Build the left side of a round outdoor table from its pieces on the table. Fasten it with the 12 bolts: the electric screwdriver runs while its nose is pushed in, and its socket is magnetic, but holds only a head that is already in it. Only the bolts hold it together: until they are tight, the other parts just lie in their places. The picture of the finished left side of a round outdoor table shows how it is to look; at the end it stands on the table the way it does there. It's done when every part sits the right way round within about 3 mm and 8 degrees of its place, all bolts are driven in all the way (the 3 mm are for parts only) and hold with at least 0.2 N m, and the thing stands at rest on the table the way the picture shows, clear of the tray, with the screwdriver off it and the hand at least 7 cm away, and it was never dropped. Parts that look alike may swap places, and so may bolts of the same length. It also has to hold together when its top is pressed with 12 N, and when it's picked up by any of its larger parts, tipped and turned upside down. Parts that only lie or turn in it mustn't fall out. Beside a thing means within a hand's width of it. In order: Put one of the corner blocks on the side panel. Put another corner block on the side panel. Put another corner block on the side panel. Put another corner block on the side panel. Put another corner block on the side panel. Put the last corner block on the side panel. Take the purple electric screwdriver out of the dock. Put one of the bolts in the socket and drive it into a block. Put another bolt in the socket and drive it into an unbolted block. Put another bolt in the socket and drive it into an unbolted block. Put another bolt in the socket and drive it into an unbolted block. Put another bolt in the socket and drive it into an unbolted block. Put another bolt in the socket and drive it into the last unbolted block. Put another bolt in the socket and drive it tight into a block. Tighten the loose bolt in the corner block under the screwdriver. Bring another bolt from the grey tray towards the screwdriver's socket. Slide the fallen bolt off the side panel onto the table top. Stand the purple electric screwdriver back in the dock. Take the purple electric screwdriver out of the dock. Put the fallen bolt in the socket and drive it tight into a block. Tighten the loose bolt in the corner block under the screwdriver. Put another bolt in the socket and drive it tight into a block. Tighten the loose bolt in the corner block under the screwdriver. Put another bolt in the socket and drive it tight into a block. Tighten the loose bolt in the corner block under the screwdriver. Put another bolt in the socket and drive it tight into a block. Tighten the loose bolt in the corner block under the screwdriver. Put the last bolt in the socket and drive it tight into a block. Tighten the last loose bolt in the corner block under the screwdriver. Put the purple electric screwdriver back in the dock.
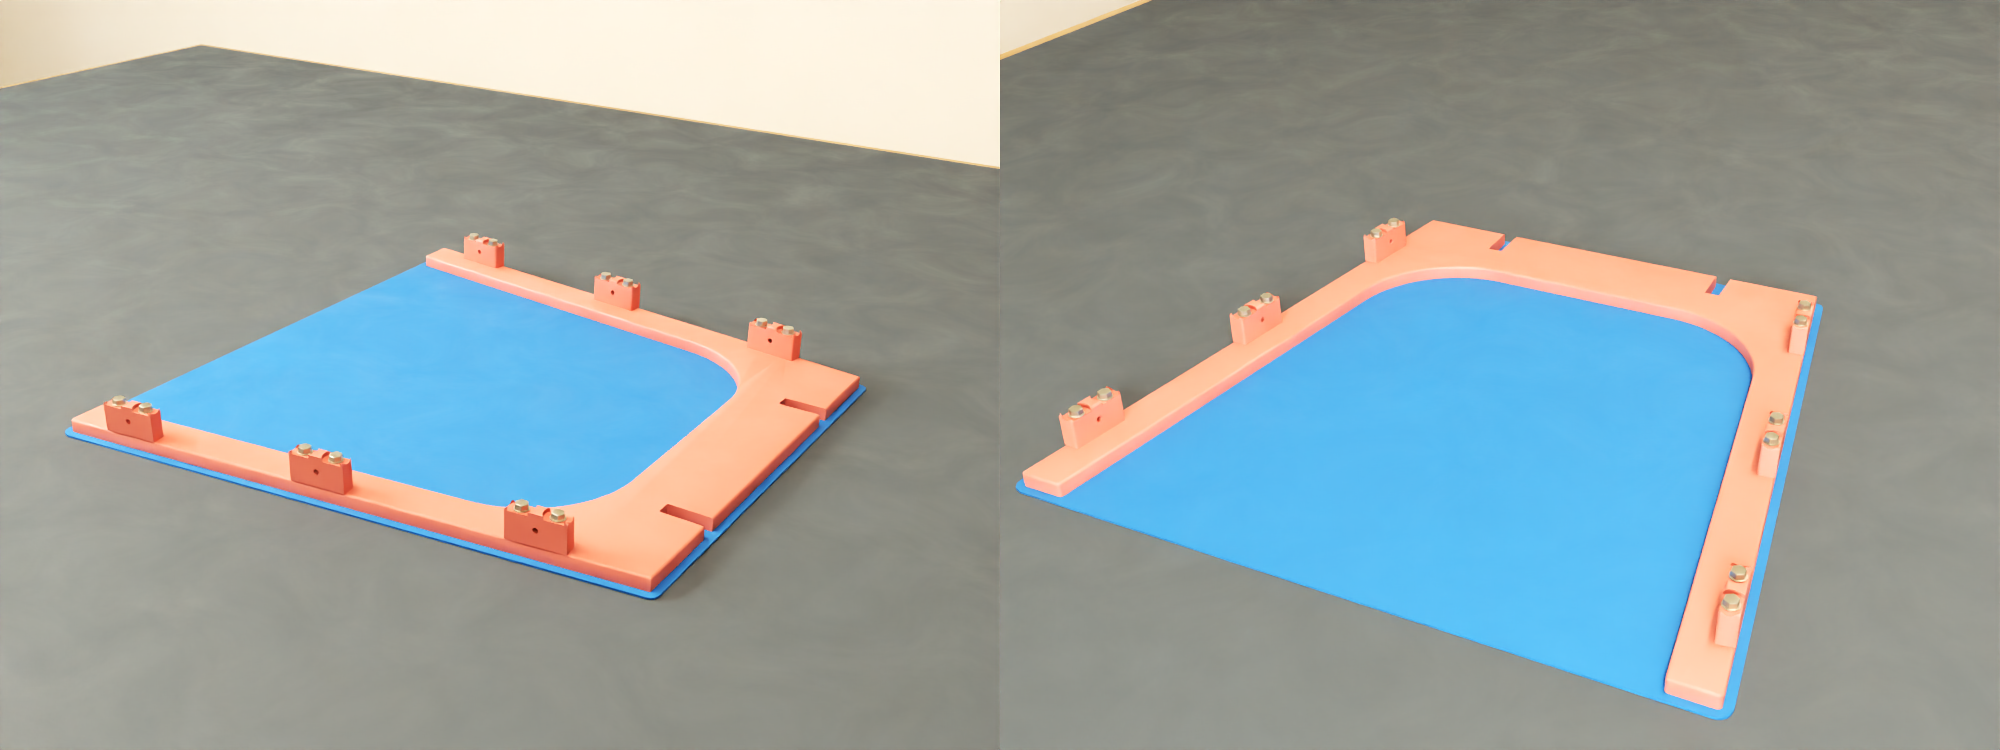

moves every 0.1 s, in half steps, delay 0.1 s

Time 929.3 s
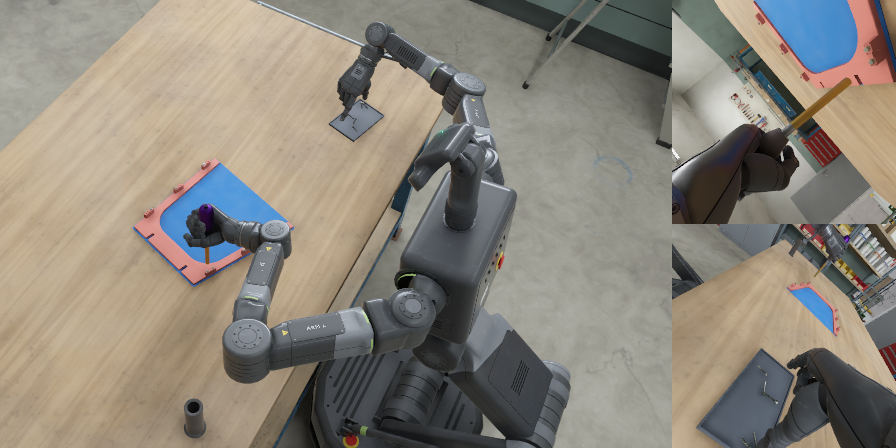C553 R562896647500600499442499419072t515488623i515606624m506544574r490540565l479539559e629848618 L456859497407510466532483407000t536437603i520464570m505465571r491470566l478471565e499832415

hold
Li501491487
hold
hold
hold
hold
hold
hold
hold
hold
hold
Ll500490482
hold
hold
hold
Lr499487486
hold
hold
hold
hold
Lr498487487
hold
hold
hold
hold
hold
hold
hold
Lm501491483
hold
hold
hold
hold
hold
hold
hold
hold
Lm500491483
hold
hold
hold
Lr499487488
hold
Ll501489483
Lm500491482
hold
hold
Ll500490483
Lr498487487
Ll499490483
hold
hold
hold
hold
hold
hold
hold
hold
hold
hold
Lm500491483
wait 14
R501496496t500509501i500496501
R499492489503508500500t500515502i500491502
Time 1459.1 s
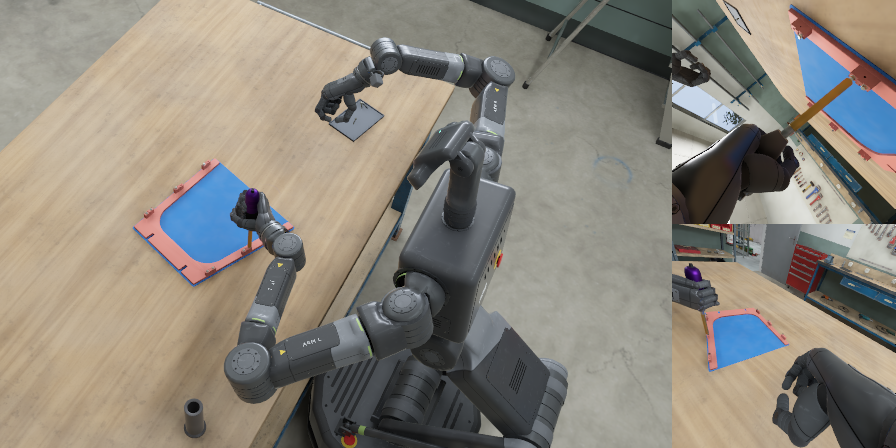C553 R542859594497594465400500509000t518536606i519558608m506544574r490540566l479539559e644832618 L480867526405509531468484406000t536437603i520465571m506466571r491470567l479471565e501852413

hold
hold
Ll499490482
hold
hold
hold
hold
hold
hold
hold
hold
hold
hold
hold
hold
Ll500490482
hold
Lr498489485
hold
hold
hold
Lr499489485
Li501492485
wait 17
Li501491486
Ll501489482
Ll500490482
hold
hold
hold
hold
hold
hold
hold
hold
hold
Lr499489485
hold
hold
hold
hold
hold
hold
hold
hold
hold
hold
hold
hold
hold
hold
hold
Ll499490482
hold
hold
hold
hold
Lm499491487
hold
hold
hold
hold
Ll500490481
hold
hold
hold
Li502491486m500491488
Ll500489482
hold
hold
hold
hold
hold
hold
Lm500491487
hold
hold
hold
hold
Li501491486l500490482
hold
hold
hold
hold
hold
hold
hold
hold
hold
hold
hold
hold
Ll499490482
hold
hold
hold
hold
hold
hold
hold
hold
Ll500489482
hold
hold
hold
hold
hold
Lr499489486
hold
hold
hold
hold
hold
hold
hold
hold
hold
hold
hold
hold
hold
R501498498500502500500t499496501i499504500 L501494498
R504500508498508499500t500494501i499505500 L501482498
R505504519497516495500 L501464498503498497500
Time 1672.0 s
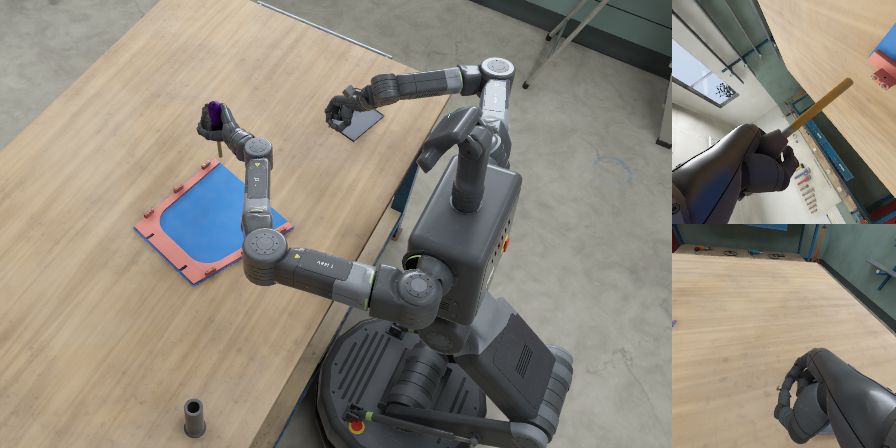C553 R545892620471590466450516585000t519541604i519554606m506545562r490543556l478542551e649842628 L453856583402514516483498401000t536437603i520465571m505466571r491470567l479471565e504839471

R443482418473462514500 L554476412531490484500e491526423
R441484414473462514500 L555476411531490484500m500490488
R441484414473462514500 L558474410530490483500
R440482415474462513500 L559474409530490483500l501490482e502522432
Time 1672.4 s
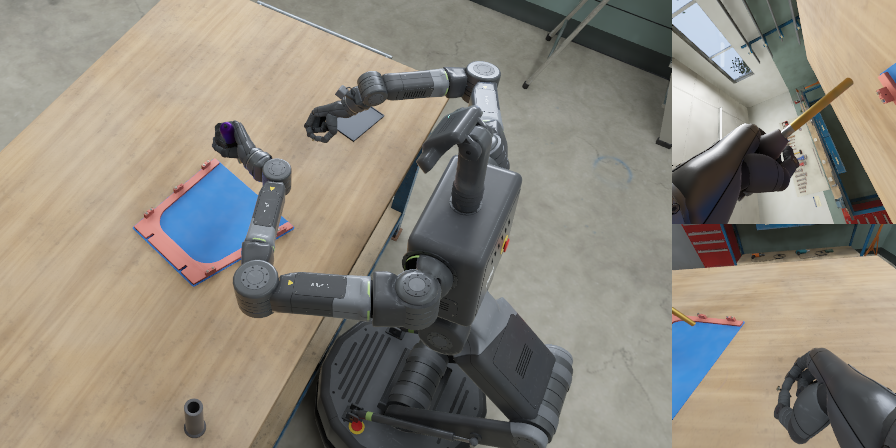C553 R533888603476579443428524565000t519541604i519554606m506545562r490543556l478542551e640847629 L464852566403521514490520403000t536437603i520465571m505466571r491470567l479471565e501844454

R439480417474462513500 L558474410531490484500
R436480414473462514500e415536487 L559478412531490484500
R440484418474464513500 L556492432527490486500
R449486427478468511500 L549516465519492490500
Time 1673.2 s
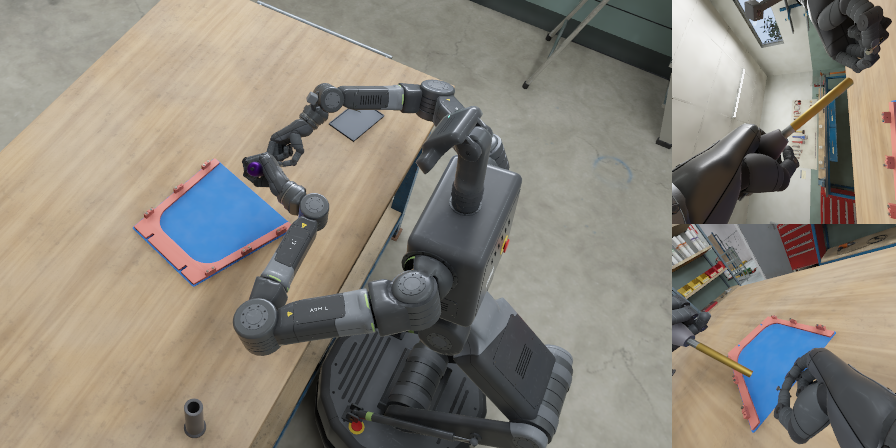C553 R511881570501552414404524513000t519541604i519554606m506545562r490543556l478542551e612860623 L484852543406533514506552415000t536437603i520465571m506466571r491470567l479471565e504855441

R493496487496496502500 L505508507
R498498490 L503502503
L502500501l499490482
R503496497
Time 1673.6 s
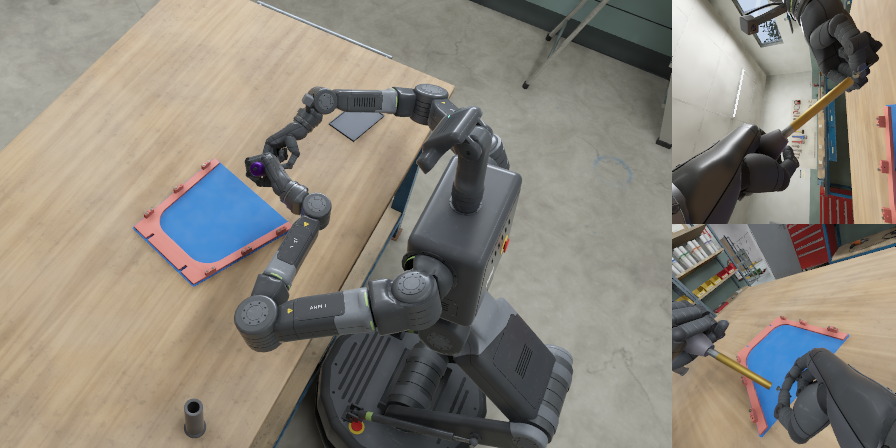C553 R509881567504549413403523509000t519541604i519554606m506545562r490543556l478542551e609862622 L485855545406533513506551414000t536437603i520465571m506466571r491470567l479471565e504857444

hold
Rt502514489
hold
Li502492486
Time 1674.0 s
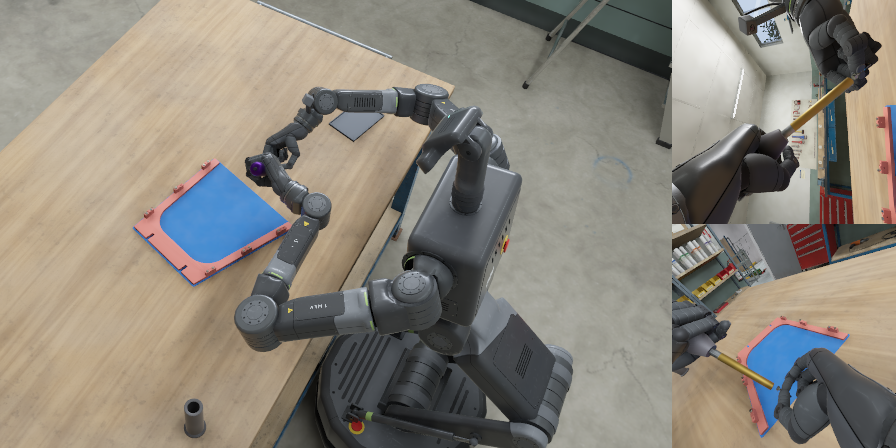C553 R509881567503549413403523509000t519541604i519554606m506545562r490543556l478542551e609862622 L486855546406533513506551414000t536437603i519465571m506466571r491470567l479471565e504857444

hold
hold
Ll500490482
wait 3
Ri502489494 Lr499489487
hold
Lm499491487
Ll500490481
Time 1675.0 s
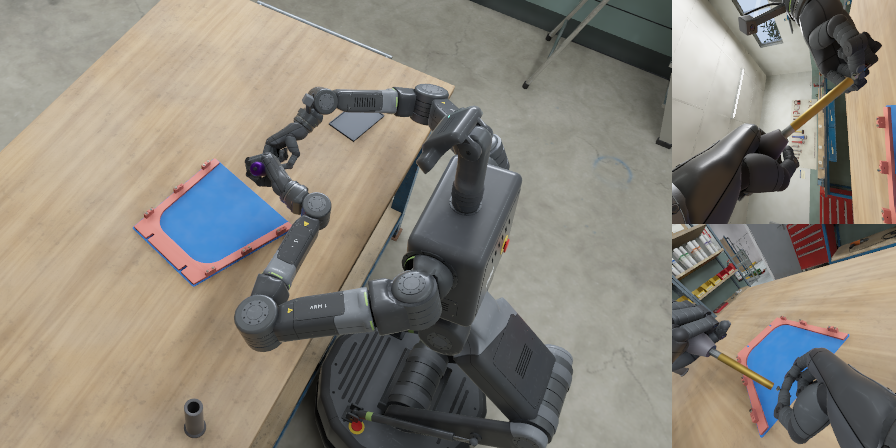C553 R509881567503549413403523509000t519542604i520554606m506545562r490543556l478542551e609862622 L485855546406533513506551414000t536437603i520465571m506466571r491470567l479471565e504857444

L502494501497502500500
L498490512492506501500i501491486
L495486519487510503500
hold
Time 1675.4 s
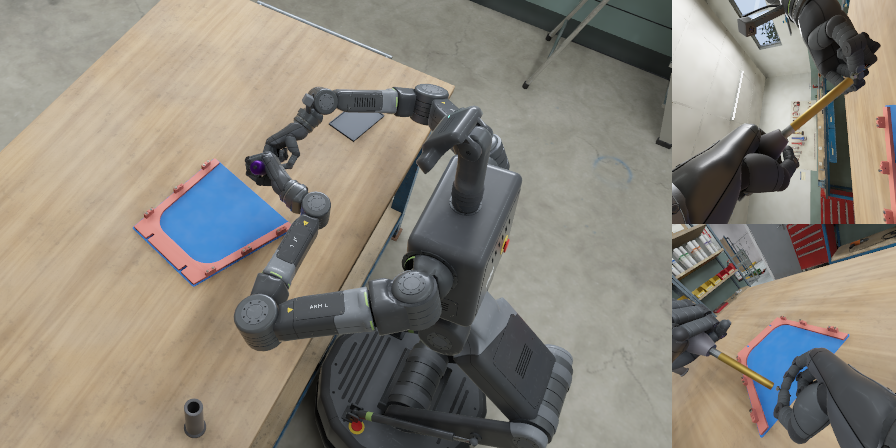C553 R509881567503549413403523509000t519542604i520554606m506545562r490543556l478542551e609862622 L485855546406532514504549413000t536437603i520465571m505466571r491470567l479471565e504856444

L501494506497504500500
L503500500m500491487
L503500500
L503502500r498489486
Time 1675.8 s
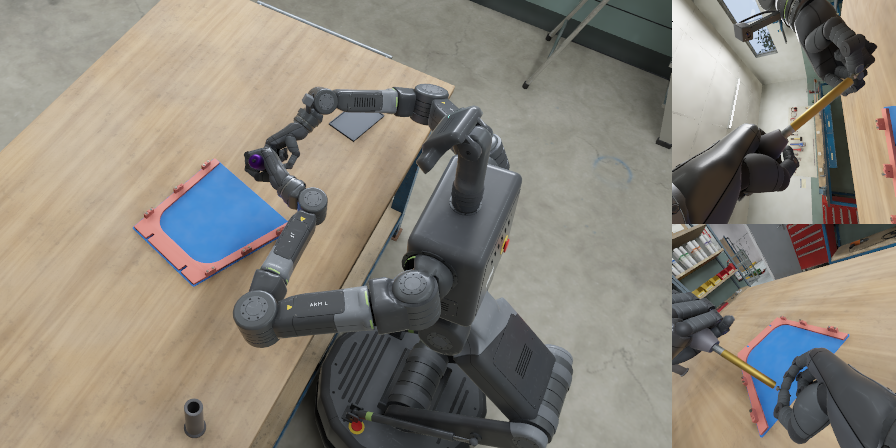C553 R509881567503549413403523509000t519542604i520554606m506545562r490543556l478542551e609862622 L485854549406532516501546411000t536437603i520465571m505466571r491470567l479471565e503854445

hold
L502500501
L502498501l500490482
L502498501r499489486
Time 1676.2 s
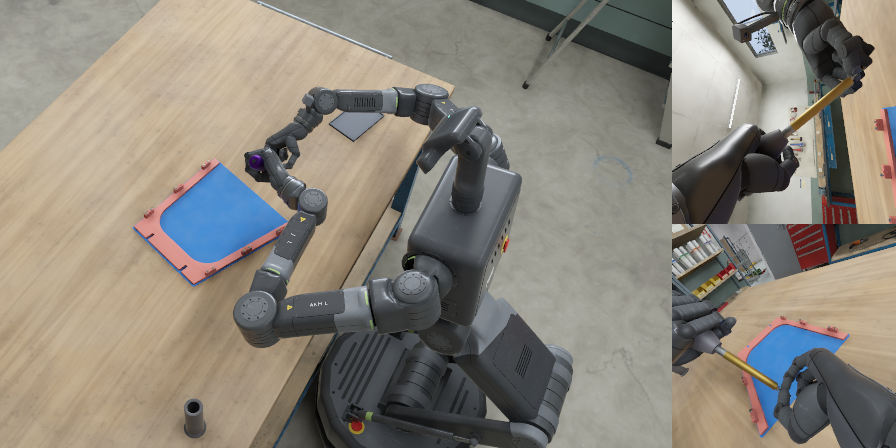C553 R509881567503549413403523509000t519542604i520554606m506545562r490543556l478542551e609862622 L485855549407532516500546411000t536437603i520465571m505466571r491470567l479471564e504855445

hold
L501498498
R500496497t501514488 L503500497
hold
L504500498m500490488
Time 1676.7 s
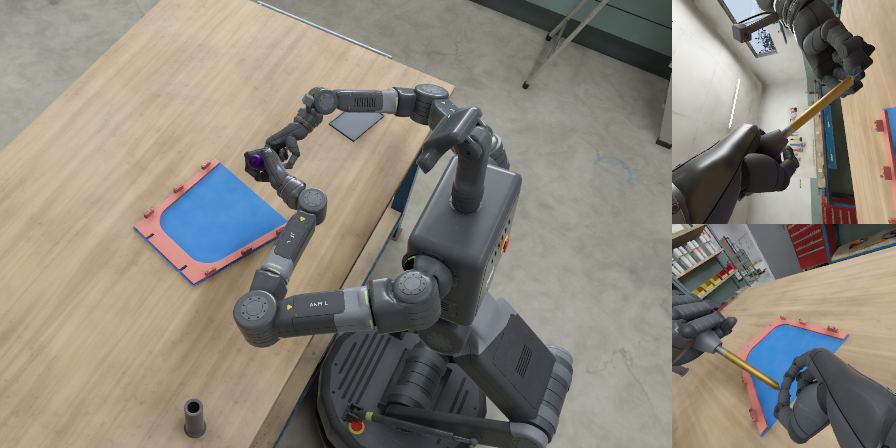C553 R509881567503549413403523509000t519542604i520554606m506545562r490543556l478542551e609862622 L485855550407532516500546411000t536437603i520465571m505466571r491470567l479471565e504855445

hold
L506498499
hold
L506496499
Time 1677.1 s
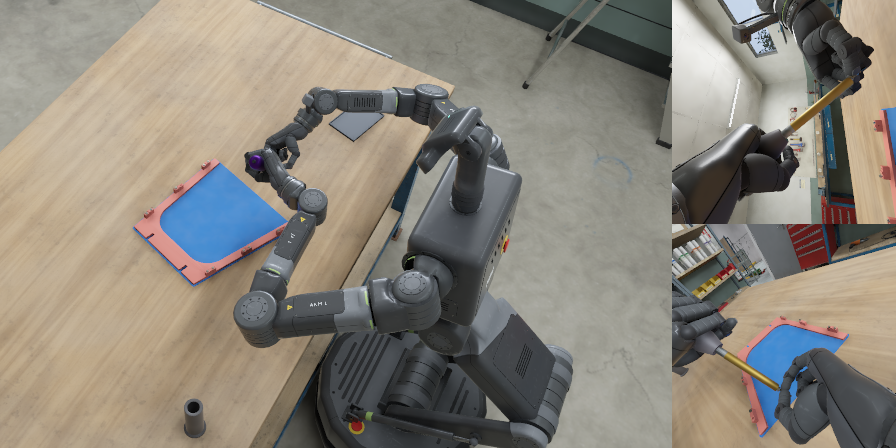C553 R509881567503549413403523509000t518542604i520554606m506545562r490543556l478542551e609862622 L485855549407532516501546411000t536437603i520465571m505466571r491470567l479471565e504855445

Li501492485
Rt503514488
L501494498
L500496500
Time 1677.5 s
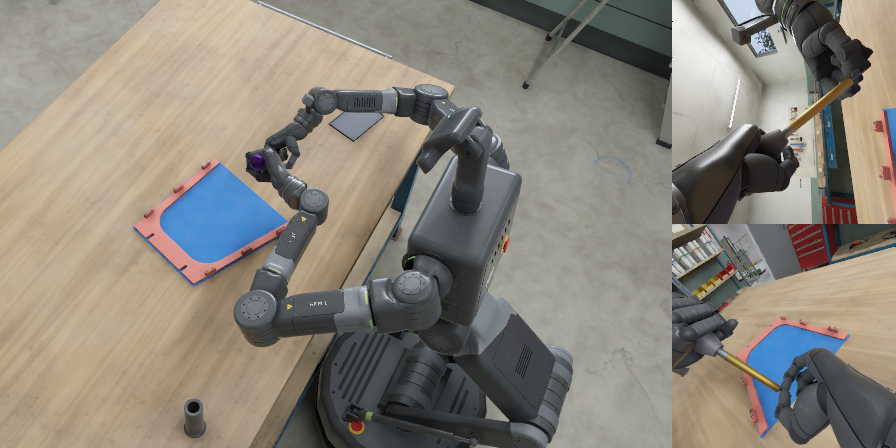C553 R509881567503549413403523509000t518541604i520554606m506545562r490543556l478542551e609862622 L485855550406532516501546411000t536437603i520465571m506466571r491470567l479471565e504856446

L498496499500500500500
hold
hold
L501498496
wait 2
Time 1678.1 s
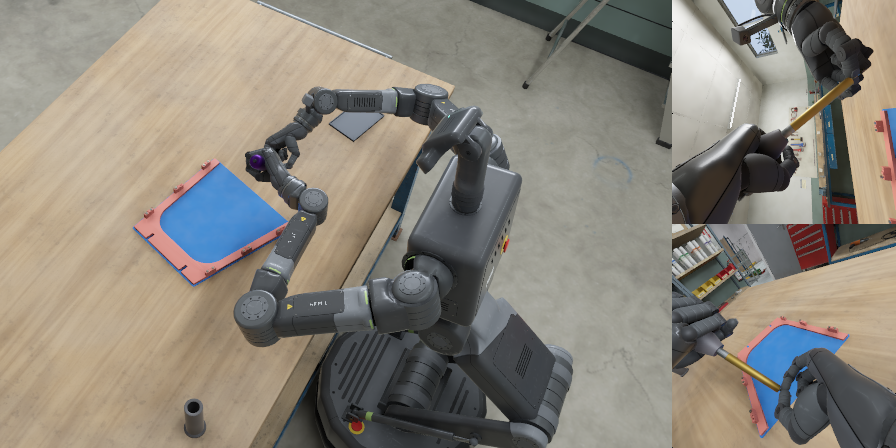C553 R509881567503549413403523509000t518541604i520554606m506545562r490543556l478542551e609862622 L485855550406531516500546411000t536437603i520465571m506466571r491470567l479471565e504856446

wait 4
Li501491486
Lr499489486
Lm500491487
hold
Rt503514489
R501500498t501507495i500495498
Rt500499500i500499500
Ri500501500
Rt500498500i500502500
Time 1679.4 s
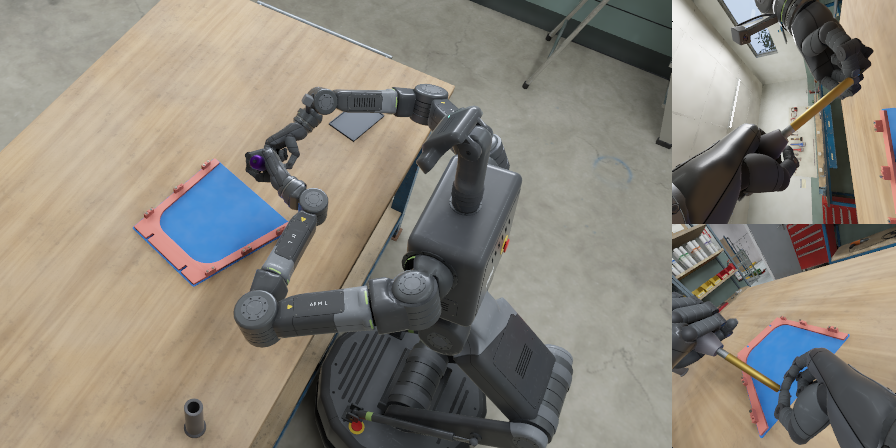C553 R509881567503549413403523509000t518541605i520554606m506545562r490543556l478542551e609862621 L485855550406531516500546411000t536437603i520465571m506466570r491470567l479471565e504856446

R503496497500498500500t500497500i500503500
Rt500495500i500504500m500500501
R501496498t499495501i499504501m500499505r500498503l500499501
Rt500496501m500499506r500498506l501498505
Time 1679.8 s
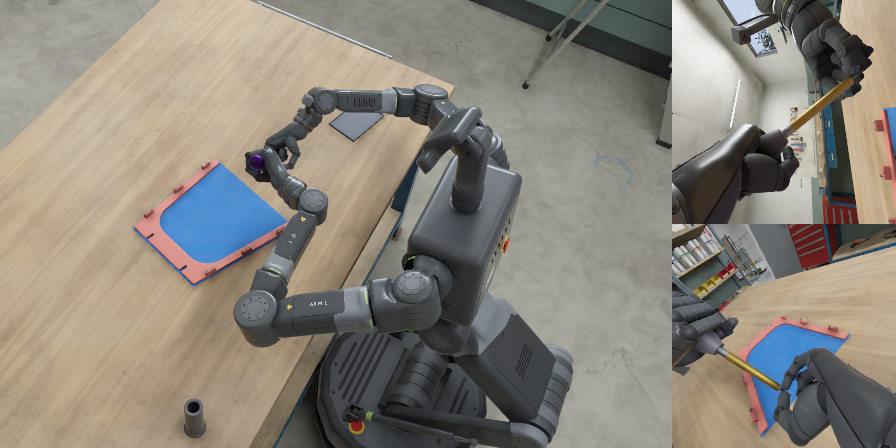C553 R509881567504549413403523508000t518538604i520557606m506545563r490543556l478542551e609862621 L485855550406531516500546411000t536437603i520465571m506466570r491470567l479471565e504856446

Ri498502501m500500506r500499505l500498504
Rt500498501i499501501m500500506r500500503l501498506
Rm500500505r500500502l500499504
Rm500499504r500500502l501499504
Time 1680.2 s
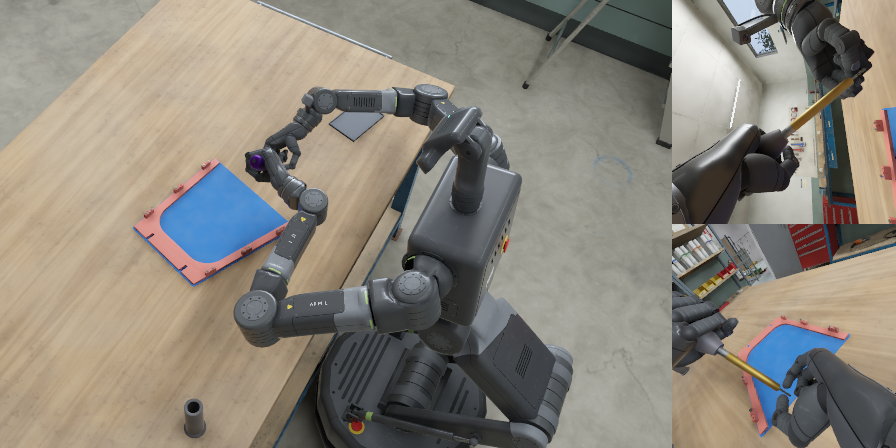C553 R509881567504549413403523508003t518534606i518560607m506544570r490541561l478540555e609862621 L485855550406531516500546411000t536437603i520465571m506466570r491470567l479471565e504856446

Rm500500502r500500502l500500502 Ll499490482
Rr500500502 Lm499490488
Rm500500501r500500502
Rr500500502
Ll500490482
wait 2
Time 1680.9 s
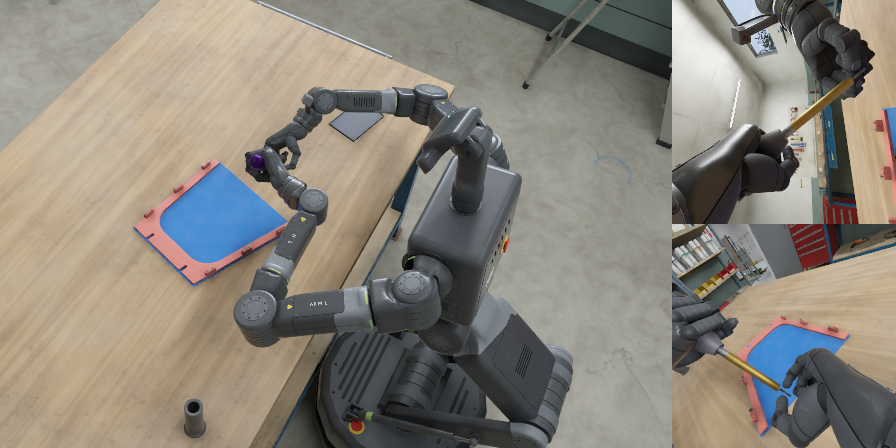C553 R509881567504549413403523508004t518533606i518560608m506543574r490541565l479539559e609862621 L485855550406531516500546411000t536437603i519465571m505466571r491470567l478471564e504856446

hold
Li502491486m500490488
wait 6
Li501491486
Ll500490482
hold
hold
R503500503 L499492494
R506502515500502500500 L497484487
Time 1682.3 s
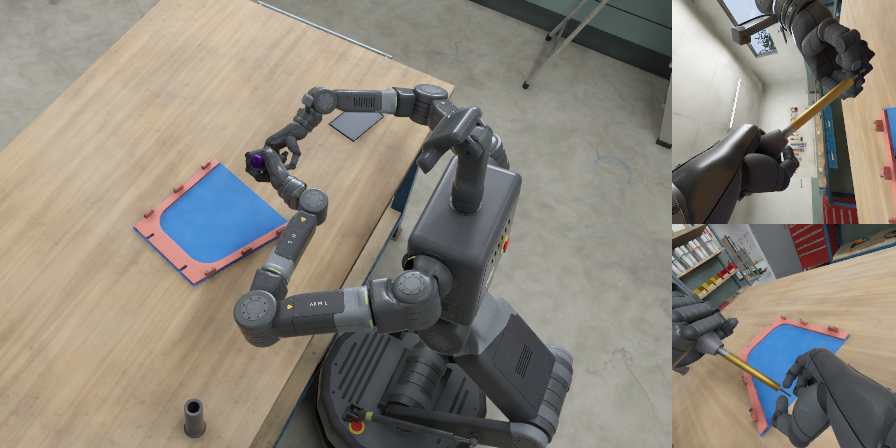C553 R509881567504549413403523508004t518533606i518560608m506543574r490541566l479539559e609862621 L485855550406531516500546411000t536437603i520465571m505466571r491470567l479471565e504856446

R514502530504508498500t500501500i500499500 L487474484497500500500e493476487
R527500546508516494500t500505498i501495498m500500499r500500499l500500499 L470468486492498501500
R543498561513526490500t501510496i502491496m500500497r500500497l501500497 L447472498483496505500
R557498575519538487500t501512494i502489494 L425484516475494508500e490458515
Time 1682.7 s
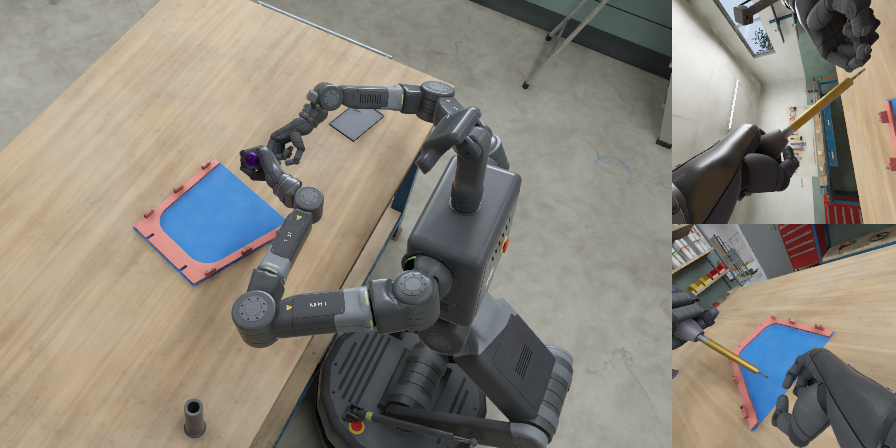C553 R513882574499551414404525516000t518536605i519558607m507543574r490541565l478539559e613861623 L481851547406531514501543410000t536437603i520465571m505466571r491470567l479471565e503852444

R568500584521546484500t501509496i501492496m500500497r500500497 L409498532468492510500
R571504584522550482500t499495502i499505503m500500503r500500502l500500502 L403504540466492511500
R570506585524550481500t499495503i499506504m500500502r500500502l500500502 L399508542464492512500m500491487e495462553
R567504583524550481500i499505503 L400508540464494512500
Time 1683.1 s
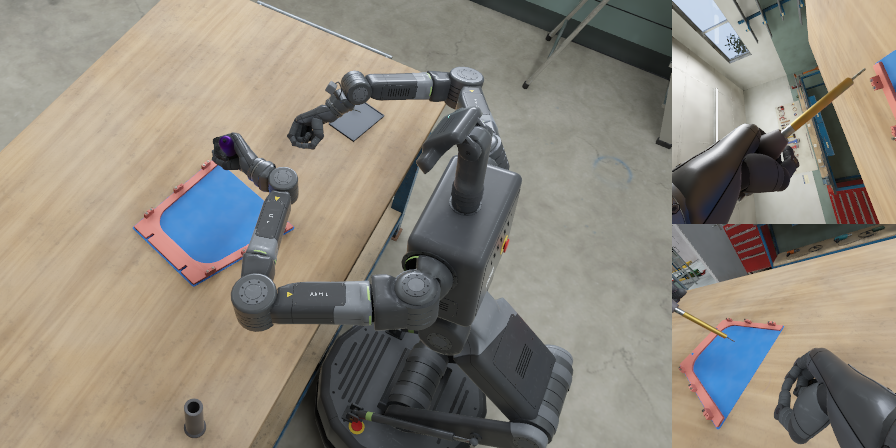C553 R525883592480564426418530549000t518540604i519554606m507543572r490541564l479539557e631851629 L462851554403525502503522403000t536437603i520465571m505466571r491470567l479471565e501845449

R565502584524550481500m500500501r500500502l500500502 L403510537464494512500
R568498581524550481500l500500501 L406510537466492511500
R570498582525550482500 L410514535467492509500e512476574
R566500580525550482500 L422518532472496508500
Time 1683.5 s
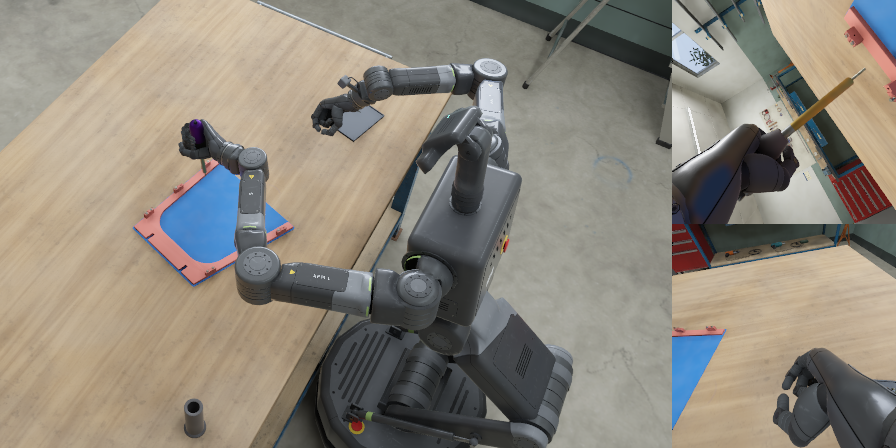C553 R538885610468578447444529578000t517536606i519558608m507543574r490541566l479539559e645843629 L442853561402516491509498400000t536437603i520465571m506466570r491470567l479471565e501839461

R564502580524550481500 L440524523478498508500
R562502582524550481500 L463528514486498504500
R564502583524550481500 L482528506
R564502586524550481500 L496522502
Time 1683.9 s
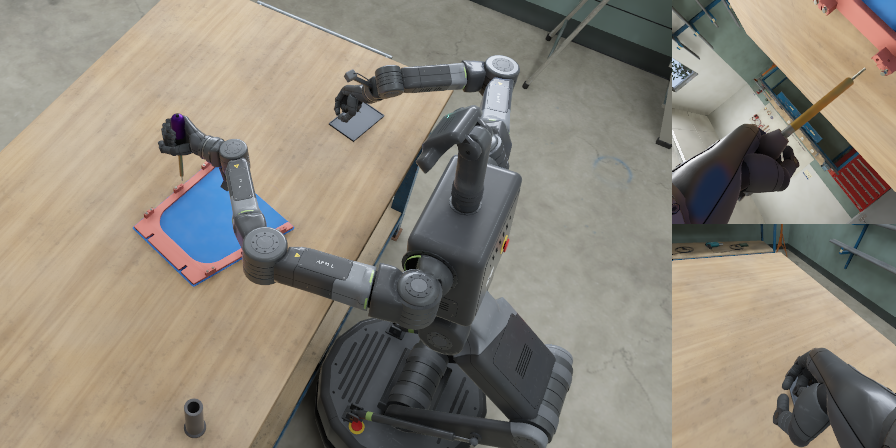C553 R550886628464589473478520595000t517536606i518558608m507543574r490541566l479539559e652839628 L431858566401510487512485402000t536437603i520465571m506466570r491470567l479471565e504837473

R563504585524550481500 L501512498
R564506583524552481500 L501506498
R560518572520546482500 Lm500490488
R549536558517536485500
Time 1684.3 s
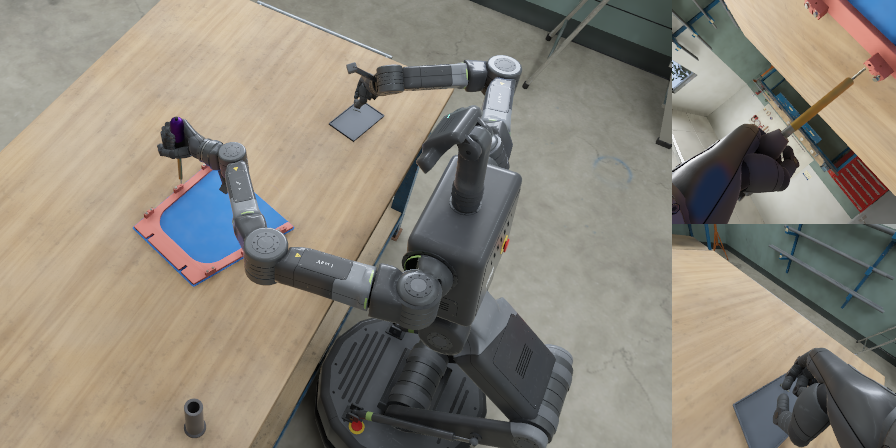C553 R562887644470595496509507599000t517536606i518558608m507543574r490541566l479539559e653838628 L431861566401509487511485402000t536437603i520465571m506466570r491470567l479471565e505840474

R534546538512524489500e487508503
R517544517
R506534502
R501524496
